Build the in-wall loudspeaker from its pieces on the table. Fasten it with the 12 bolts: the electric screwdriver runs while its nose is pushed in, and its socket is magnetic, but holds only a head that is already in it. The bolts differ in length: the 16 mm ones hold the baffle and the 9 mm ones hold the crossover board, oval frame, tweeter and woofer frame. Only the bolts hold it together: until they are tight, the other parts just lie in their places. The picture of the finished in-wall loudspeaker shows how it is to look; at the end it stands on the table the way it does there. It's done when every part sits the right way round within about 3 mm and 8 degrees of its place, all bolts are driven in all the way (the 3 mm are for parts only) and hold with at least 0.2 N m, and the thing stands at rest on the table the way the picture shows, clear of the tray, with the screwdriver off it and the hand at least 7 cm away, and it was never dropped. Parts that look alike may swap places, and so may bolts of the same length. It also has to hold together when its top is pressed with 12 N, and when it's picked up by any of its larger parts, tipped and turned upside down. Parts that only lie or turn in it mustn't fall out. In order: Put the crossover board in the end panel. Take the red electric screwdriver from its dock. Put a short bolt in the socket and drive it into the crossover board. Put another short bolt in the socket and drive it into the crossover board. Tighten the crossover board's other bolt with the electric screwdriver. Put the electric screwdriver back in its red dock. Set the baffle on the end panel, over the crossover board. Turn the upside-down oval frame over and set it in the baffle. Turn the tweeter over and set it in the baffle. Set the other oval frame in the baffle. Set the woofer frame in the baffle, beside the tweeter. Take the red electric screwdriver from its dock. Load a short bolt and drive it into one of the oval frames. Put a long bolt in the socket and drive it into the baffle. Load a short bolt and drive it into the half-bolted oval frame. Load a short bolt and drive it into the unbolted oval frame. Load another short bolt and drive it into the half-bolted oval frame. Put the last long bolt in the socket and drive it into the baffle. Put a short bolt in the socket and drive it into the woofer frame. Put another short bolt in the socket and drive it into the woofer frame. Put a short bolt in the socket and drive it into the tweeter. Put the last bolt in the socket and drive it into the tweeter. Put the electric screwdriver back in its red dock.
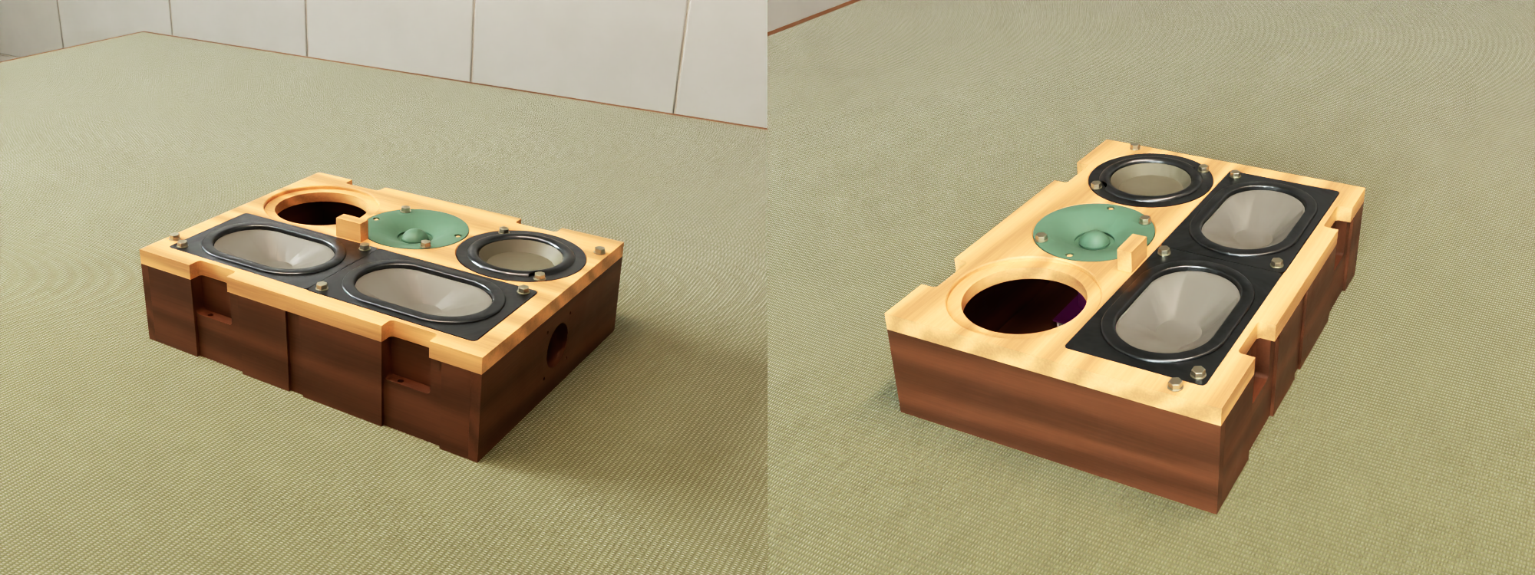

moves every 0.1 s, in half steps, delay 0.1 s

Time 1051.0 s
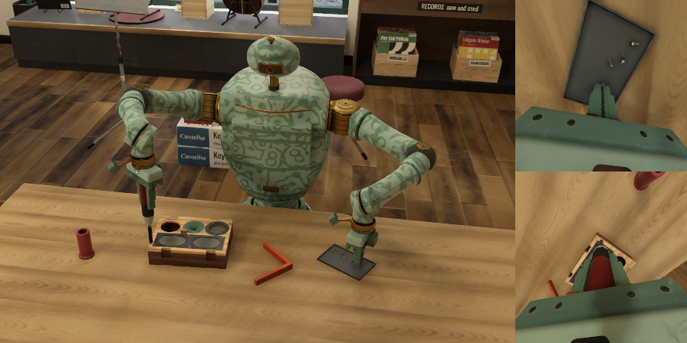C530 R423725586501600501432500573032e407674656 L576771581500600501551499586002e627709631

hold
R500510500 L498502499500500500504
hold
R499510502
hold
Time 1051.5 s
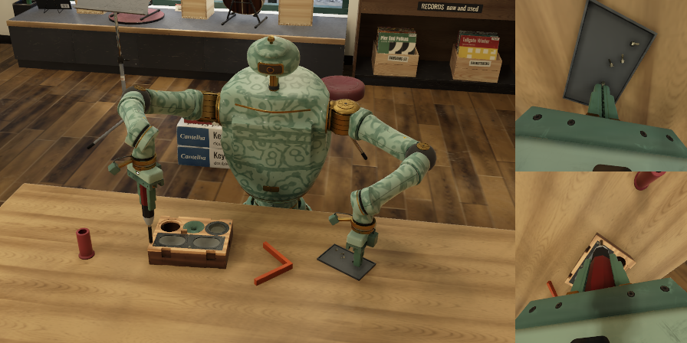C530 R423726586500600501432500573032e407674656 L576771581500600501551499586002e627709631

R499510502
hold
hold
R500512500
hold
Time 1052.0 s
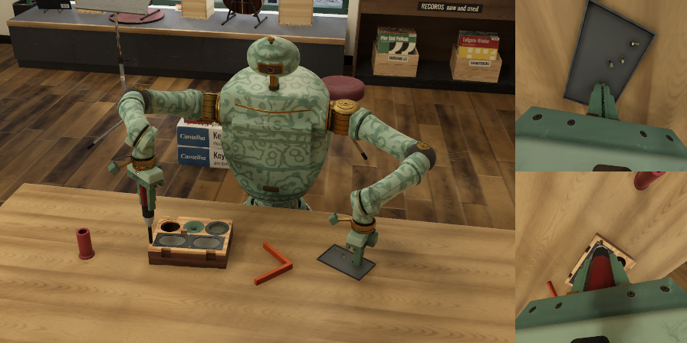C530 R423726586501600501432500573032e407674656 L576771581500600501551499586002e627709631

R499512502
hold
hold
R500512500
hold
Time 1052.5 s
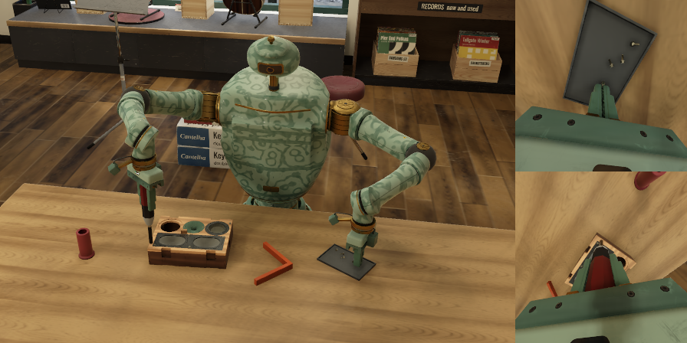C530 R423726586501600501432500573032e407674656 L576771581500600501551499586002e627709631

hold
R499512502
hold
R499514502
hold
